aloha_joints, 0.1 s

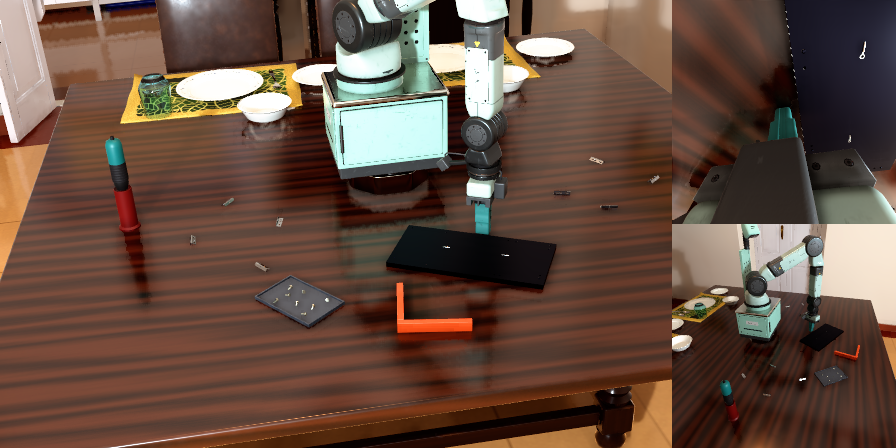R joints -28 55 0 124 -21 1 -12, 319 144 15, 0 0 -100, 87 -49 0, 0. Camera 1885 -324 947, -87 9 -49, 14 99 -6
[-0.490, 0.951, 0.008, 2.171, -0.360, 0.018, -0.206, 0.00]

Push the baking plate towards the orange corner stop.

[-0.466, 0.953, 0.014, 2.159, -0.371, 0.030, -0.217, 0.00]
